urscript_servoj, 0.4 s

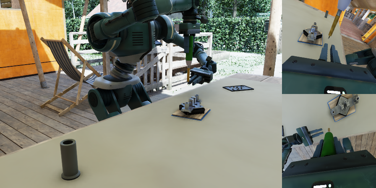R joints 106 8 -83 98 -73 96 92, 356 45 259, 1 0 -100, 1 -100 0, 31. L joints 26 63 -54 115 -41 41 -84, 351 97 94, 4 -97 -23, -99 -7 12, 11. Torso joints 325. Base. Camera 1005 -1003 379, -65 71 -26, 74 67 -1
servoj([1.8525, 0.1411, -1.4539, 1.7183, -1.2801, 1.6824, 1.6008]) # right
rq_move(183) # right
servoj([0.4509, 1.1033, -0.9358, 2.0080, -0.7129, 0.7143, -1.4621]) # left
rq_move(230) # left
set_torso([0.325])
set_base([0.000, 0.000, 0.0000])

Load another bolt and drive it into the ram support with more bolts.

servoj([1.8213, 0.3041, -1.4697, 1.7145, -1.3101, 1.7126, 1.4397]) # right
rq_move(255) # right
servoj([0.6577, 1.2427, -1.0616, 1.9680, -0.7707, 0.8079, -0.7928]) # left
rq_move(232) # left
set_base([0.000, 0.000, 0.0001])
